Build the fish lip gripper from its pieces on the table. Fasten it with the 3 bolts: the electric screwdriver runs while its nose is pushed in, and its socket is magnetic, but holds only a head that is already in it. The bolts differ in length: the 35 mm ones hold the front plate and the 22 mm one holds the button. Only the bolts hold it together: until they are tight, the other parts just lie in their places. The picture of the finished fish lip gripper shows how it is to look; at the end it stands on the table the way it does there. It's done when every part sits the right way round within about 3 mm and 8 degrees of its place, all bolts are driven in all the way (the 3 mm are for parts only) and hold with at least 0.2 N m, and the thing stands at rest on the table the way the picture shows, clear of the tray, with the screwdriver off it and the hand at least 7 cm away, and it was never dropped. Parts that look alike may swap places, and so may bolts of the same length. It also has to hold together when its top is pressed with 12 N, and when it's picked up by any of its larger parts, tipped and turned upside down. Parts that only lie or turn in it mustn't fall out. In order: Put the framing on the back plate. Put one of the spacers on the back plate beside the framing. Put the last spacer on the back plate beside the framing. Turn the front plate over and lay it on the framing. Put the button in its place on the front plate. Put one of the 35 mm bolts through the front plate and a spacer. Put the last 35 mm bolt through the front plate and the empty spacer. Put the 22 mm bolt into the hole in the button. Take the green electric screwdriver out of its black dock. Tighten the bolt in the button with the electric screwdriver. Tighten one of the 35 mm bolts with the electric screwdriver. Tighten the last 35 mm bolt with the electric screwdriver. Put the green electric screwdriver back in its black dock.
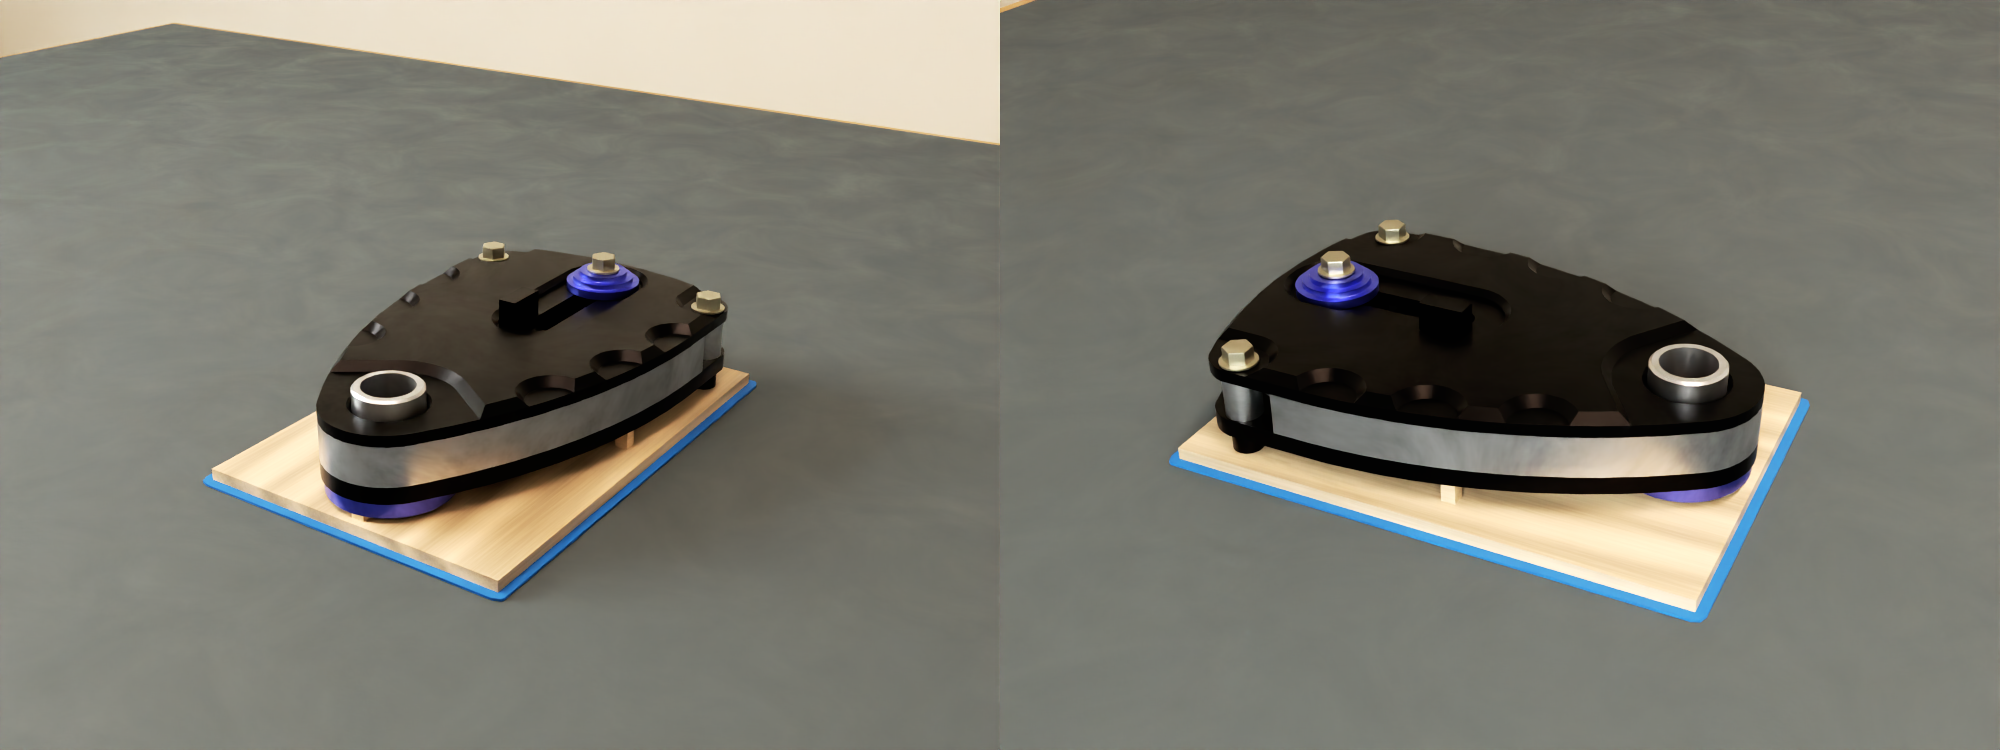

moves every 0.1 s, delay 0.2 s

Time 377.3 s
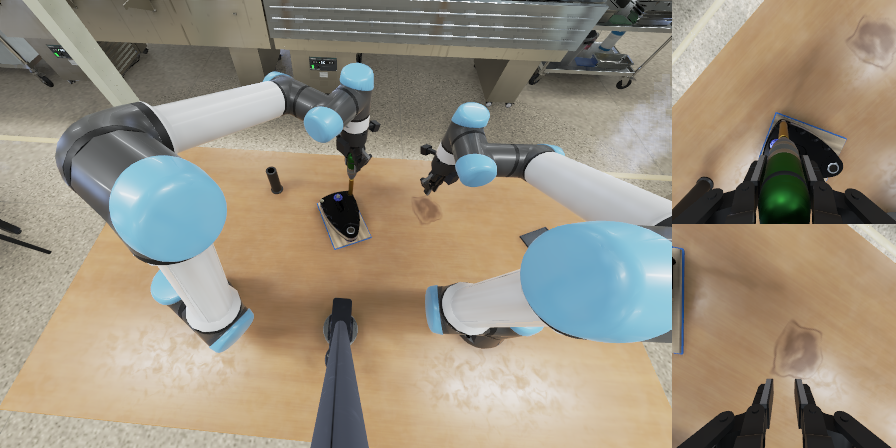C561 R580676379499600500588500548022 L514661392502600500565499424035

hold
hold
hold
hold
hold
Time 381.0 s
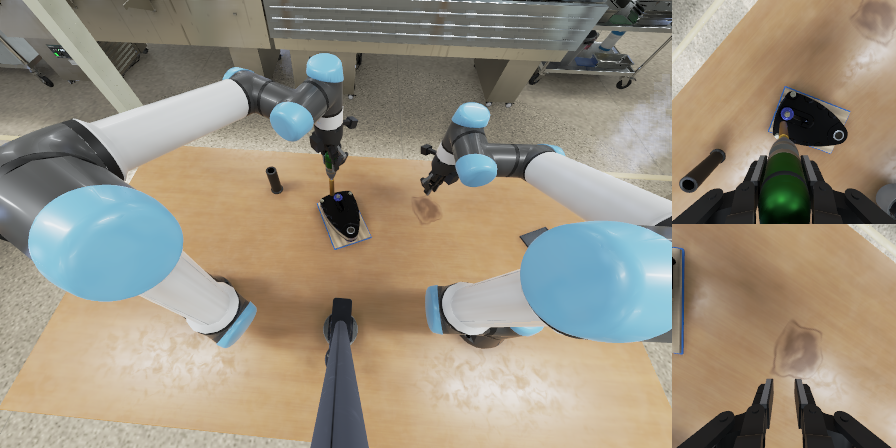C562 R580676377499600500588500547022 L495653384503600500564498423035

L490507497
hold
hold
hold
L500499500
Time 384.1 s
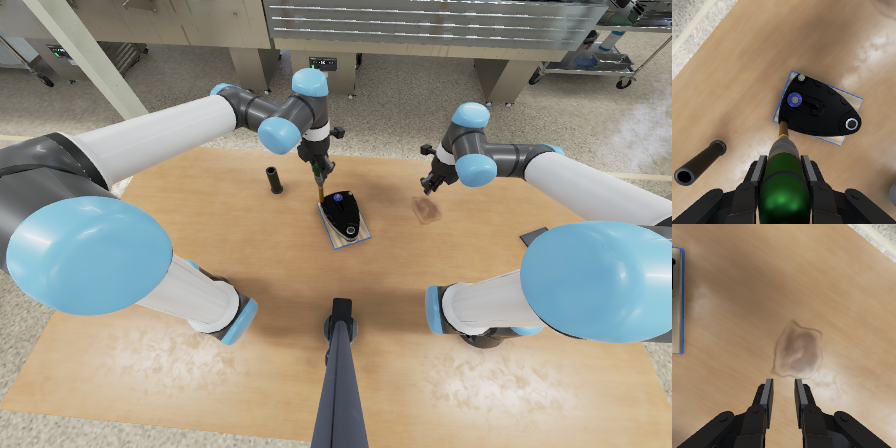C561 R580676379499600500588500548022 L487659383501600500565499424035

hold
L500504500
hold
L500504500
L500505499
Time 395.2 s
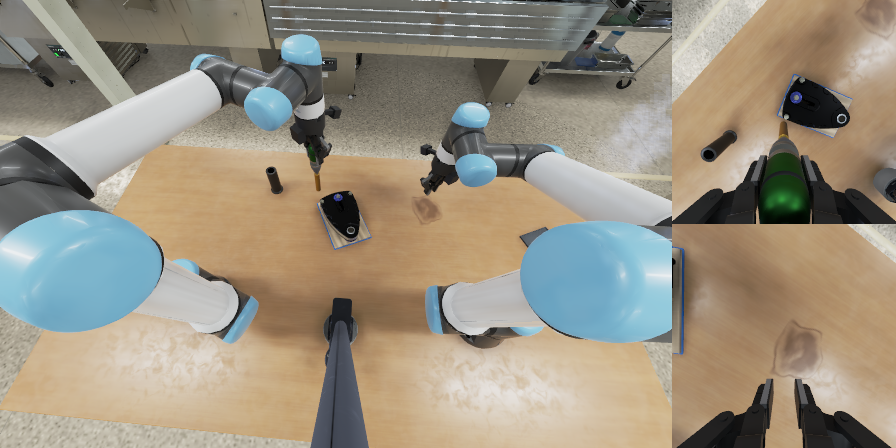C562 R580676377499600500588500547022 L484641383502600500567499426035

L455490524500486501500
L455490523500486501500
L455489522500485501500
L455491521501485501500
L458494520501486501500
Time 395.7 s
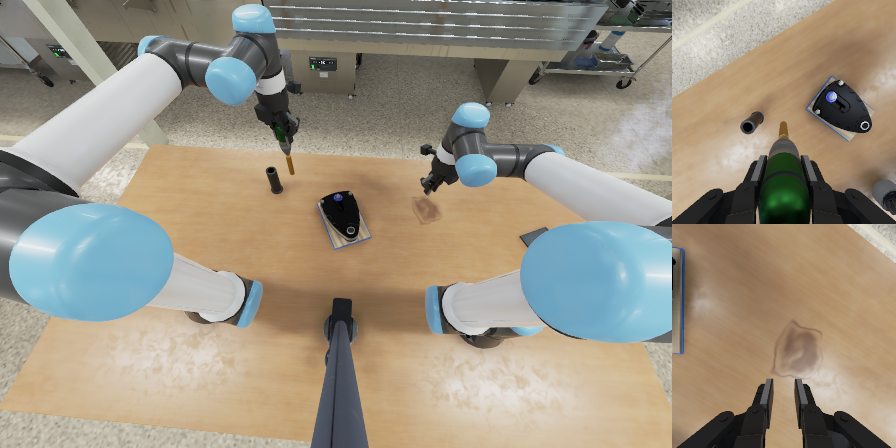C561 R580676379499600500588500548022 L460635397502600501585498447035

L466503516500489501500
L477513510500493501500
L487521506501496501500
L496524503
L499527501
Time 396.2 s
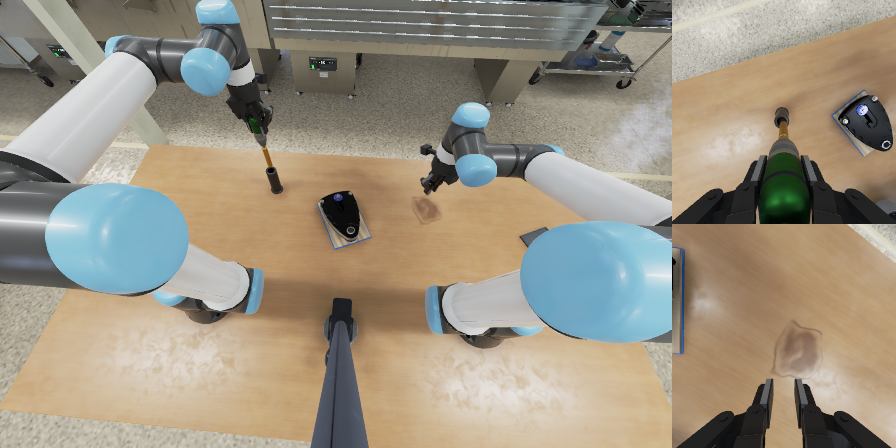C561 R580676379499600500588500548022 L441637405502600501594499465035

L500529499500500500500
L500532499
L500534499
L500535498
L500532498
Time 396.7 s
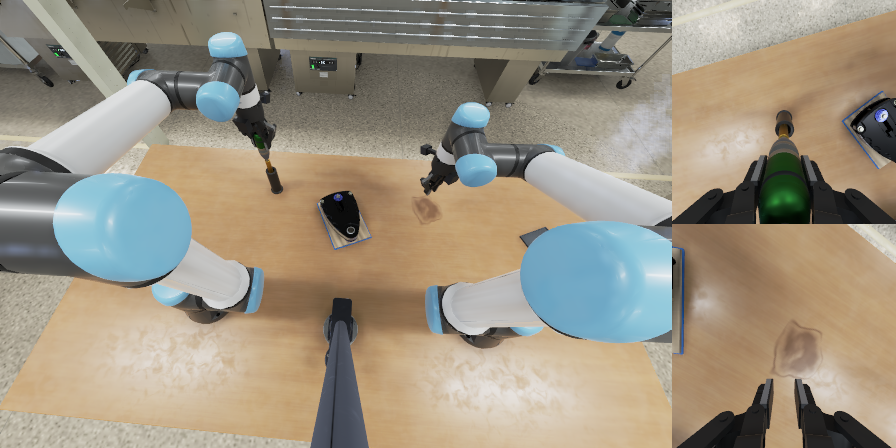C562 R580676377499600500588500547022 L442653404501600501594499465035

L500524499
L500515500
L500510500
L500509500
L500505500
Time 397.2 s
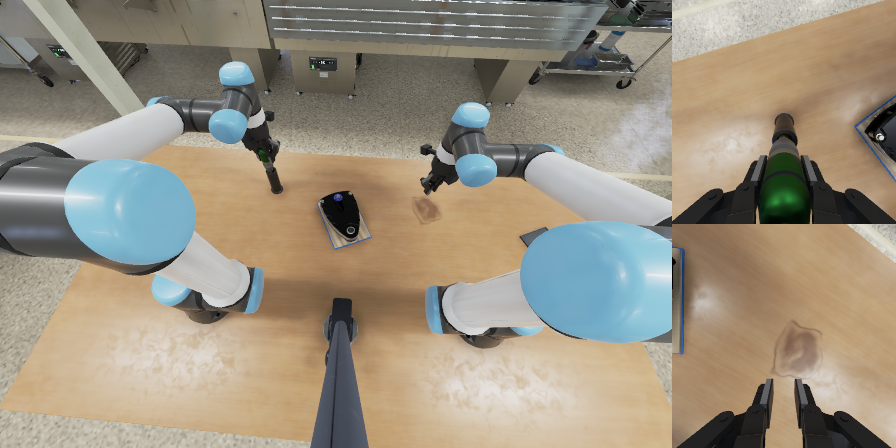C562 R580676377499600500588500547022 L442667404501600502594499465035

hold
hold
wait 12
L499501499500500501520
hold
L500500500
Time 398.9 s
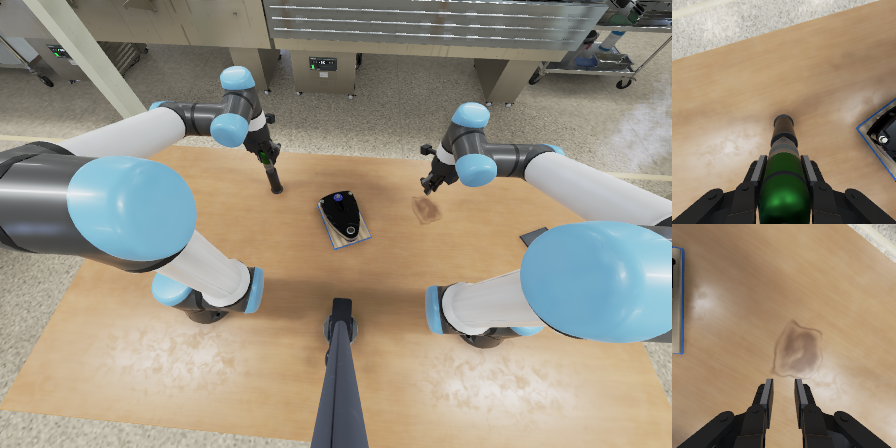C562 R580676377499600500588500547022 L442669404502600502594499465035

hold
L500499500
L500492500
L500482500
L500475500
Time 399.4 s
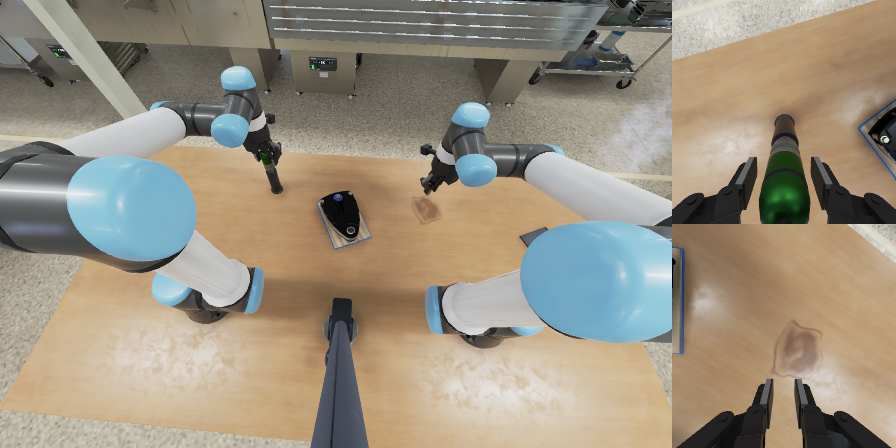C561 R580676379499600500588500548022 L441669405501600502594500466055

L500473500
L500472500
L501472500
L501476500
L500482500
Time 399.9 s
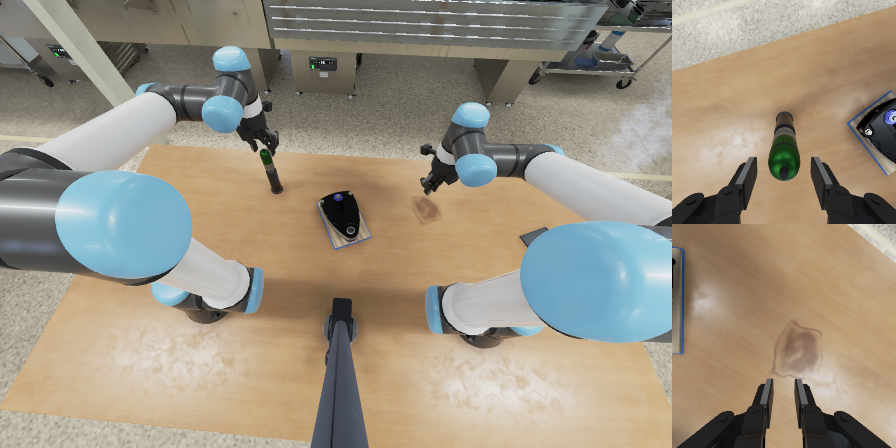C561 R580676379499600500588500548022 L441656405501600502594500466055

L500490500
hold
hold
hold
hold
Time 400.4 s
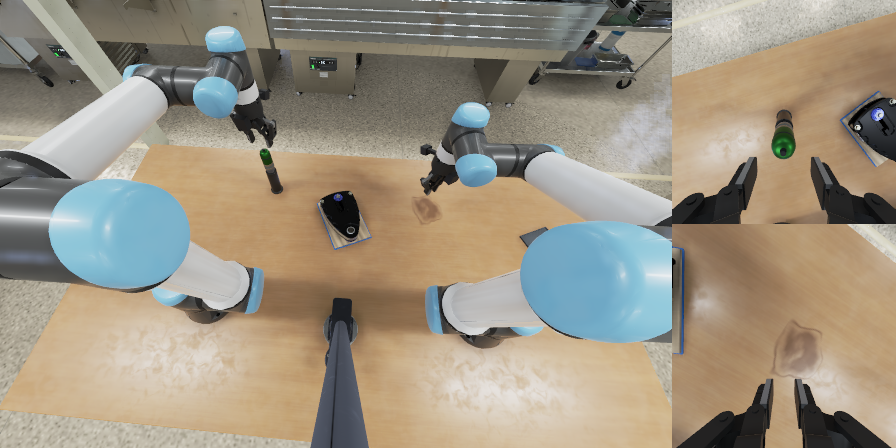C561 R580676379499600500588500548022 L441648405501600502594500466055

hold
hold
hold
hold
hold
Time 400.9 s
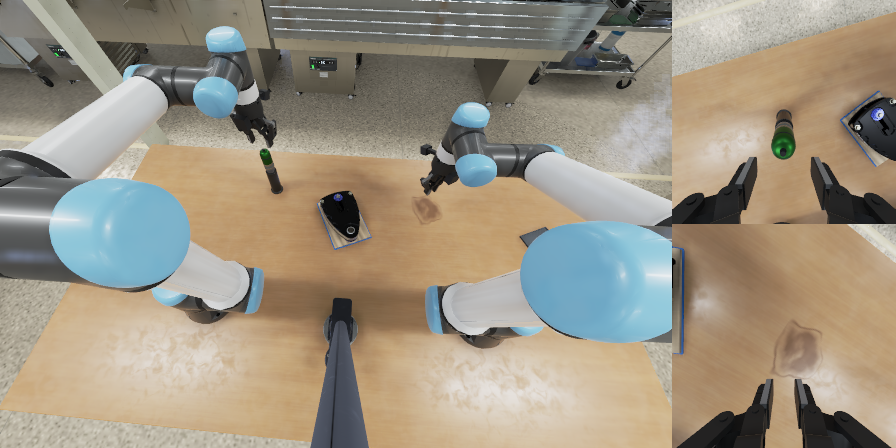C561 R580676379499600500588500548022 L441648405501600502594500466055

hold
hold
hold
hold
hold
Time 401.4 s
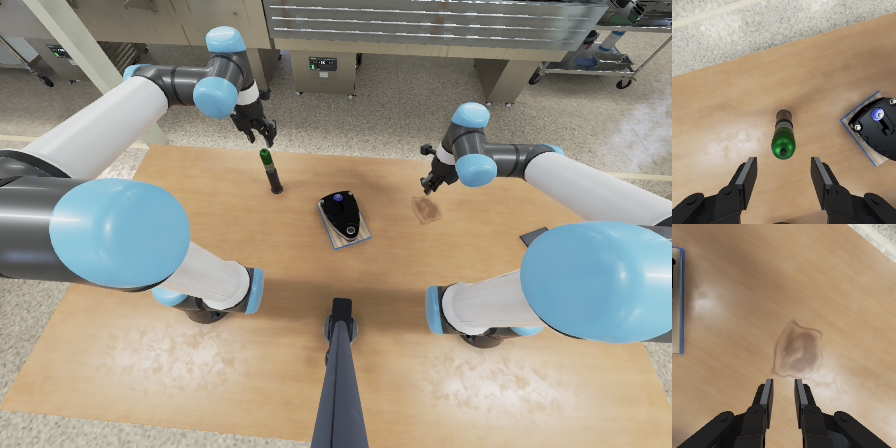C561 R580676379499600500588500548022 L441648405501600502594500466055

done
